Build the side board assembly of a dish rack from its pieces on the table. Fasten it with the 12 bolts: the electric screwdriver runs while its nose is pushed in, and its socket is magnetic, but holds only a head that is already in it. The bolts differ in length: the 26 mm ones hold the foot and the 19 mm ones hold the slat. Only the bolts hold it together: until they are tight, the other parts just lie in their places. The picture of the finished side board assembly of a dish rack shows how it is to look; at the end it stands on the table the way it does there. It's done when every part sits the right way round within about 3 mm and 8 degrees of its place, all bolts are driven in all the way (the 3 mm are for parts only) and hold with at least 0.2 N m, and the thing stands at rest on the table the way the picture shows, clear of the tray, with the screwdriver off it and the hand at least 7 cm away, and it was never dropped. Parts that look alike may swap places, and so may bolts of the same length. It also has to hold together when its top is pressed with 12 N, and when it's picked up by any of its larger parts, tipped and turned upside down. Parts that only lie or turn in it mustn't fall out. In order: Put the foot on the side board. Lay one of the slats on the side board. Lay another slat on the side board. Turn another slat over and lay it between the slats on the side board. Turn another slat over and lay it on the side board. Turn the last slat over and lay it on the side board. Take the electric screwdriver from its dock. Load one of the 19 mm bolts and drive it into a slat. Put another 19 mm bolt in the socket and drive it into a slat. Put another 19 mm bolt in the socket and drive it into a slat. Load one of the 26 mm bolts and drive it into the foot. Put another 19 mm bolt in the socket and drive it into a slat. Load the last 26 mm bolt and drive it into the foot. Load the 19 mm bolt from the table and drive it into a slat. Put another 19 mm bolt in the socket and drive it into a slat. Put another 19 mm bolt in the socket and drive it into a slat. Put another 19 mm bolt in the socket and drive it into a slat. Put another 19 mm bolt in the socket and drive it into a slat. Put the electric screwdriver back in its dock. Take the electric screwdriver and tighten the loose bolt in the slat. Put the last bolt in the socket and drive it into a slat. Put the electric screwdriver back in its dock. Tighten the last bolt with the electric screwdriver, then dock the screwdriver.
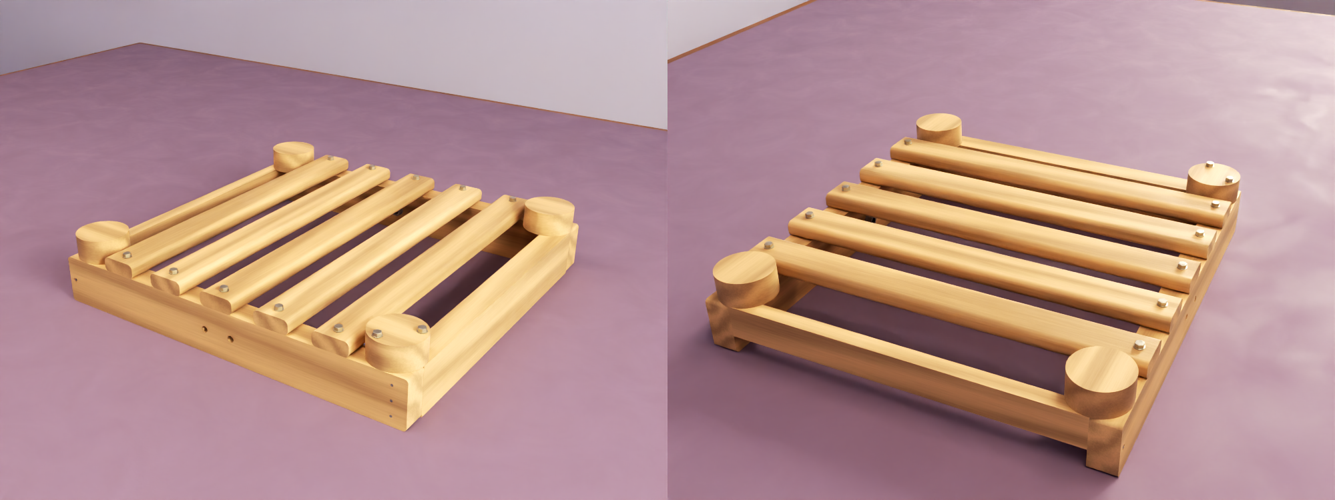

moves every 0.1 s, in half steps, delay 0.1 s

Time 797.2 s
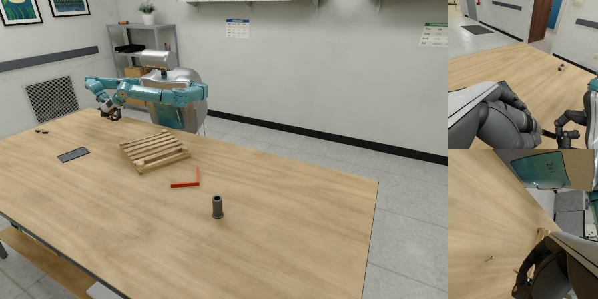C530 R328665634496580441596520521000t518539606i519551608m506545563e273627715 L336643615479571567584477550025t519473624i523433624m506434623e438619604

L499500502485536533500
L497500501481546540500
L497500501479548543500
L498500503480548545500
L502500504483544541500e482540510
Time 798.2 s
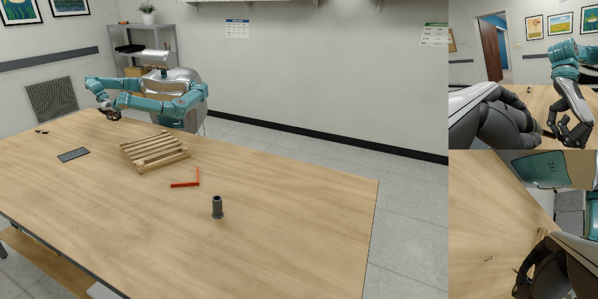C530 R328665634496580441596520521000t518539606i519552608m506545563e273626715 L336644616479575563598519510025t519473624i523433624m506434623e436635604

L499502502518452457500
L499500502518452457500
L499498502518452457500e495436508
L501498503518452457500
L499498504520452455500
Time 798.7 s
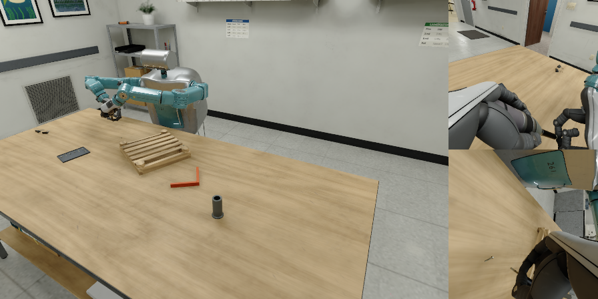C530 R328664634496580441596520521000t518539606i519552608m506545563e273626715 L336644616479571567583477550025t519473624i523433624m506433623e438621604

L501498503521454457500
L502500501520454458500e469452525
L503502499518452457500
L503500499517456459500
L500500500510472473500
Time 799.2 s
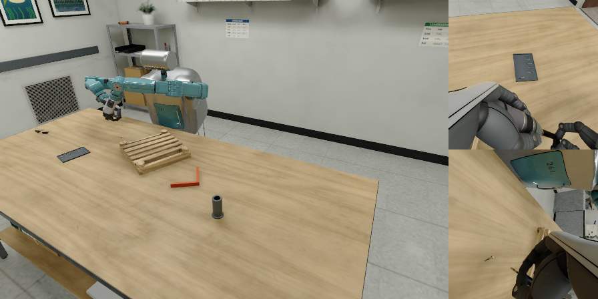C530 R328664634496580441596520521000t517539606i519552608m506545563e273626715 L336644616477567571539440570025t519473624i523433624m506433623e431608610

L498500499500492493500
L498500499492518516500
L497498501484538535500m500515492
L499498502480546542500t501469488
L499498502479546543500
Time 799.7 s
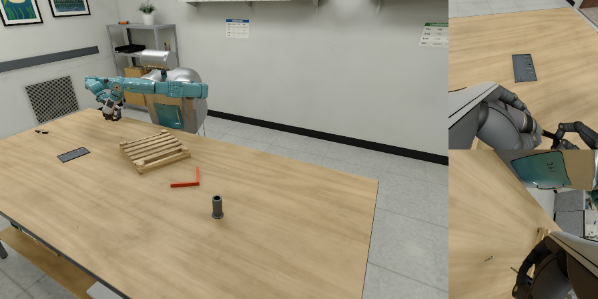C530 R328665634496580441596520521000t517539606i519552608m506545563e273626715 L336644617478568570551447568025t519473624i523433624m506433623e431609610

L499498502480546545500
L498498499483544541500e524542482
L502494494488528526500i499516495
L504488491
L505486489
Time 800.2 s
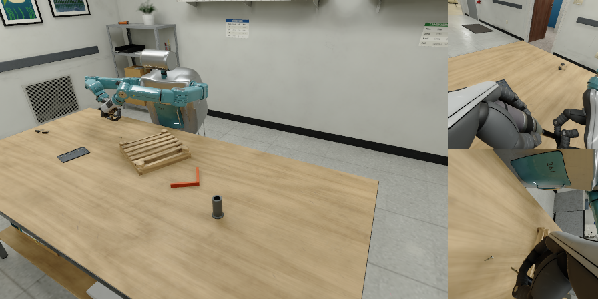C530 R328664634496580441596520521000t517539606i519552608m506545563e273626715 L336644616480571567584477550025t519473624i524433624m506433624e438619604

L506486487m499516492
L507484486
L507482483
L506482480
L506484480
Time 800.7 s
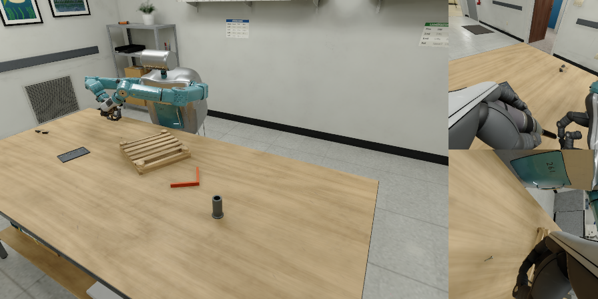C530 R328664634496581441596520521000t517540606i519551608m506545563e273626715 L338640612479571567583477550025t519473624i524433624m506433623e438618604

R500500500t501503499i501496498 L503490488
Rt501503498i501495497
hold
R500500500t501504498
hold
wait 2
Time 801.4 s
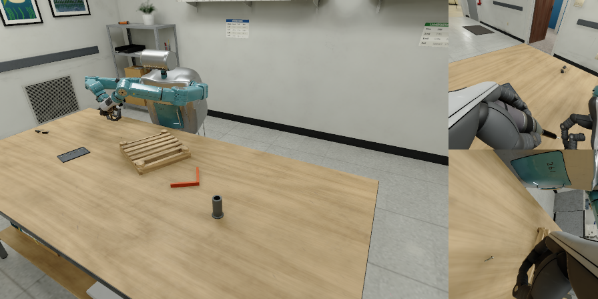C530 R328665634496580441596520521000t517540606i519551608m506545563e273626715 L338639610479571567583477550025t519473624i524433624m506433623e438617605

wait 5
Li497517494
hold
hold
hold
hold
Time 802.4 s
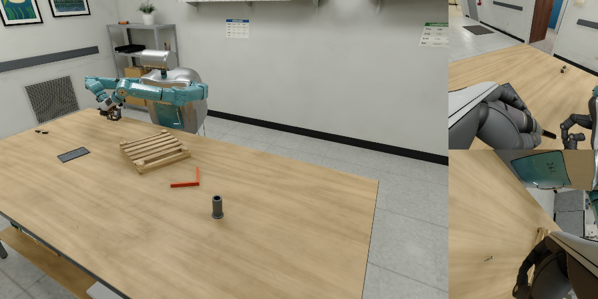C530 R328665634496580441596520521000t517540606i519551608m506545563e273626715 L338639610479571567583477550025t519473624i523433624m506433623e438617605

hold
hold
hold
hold
hold
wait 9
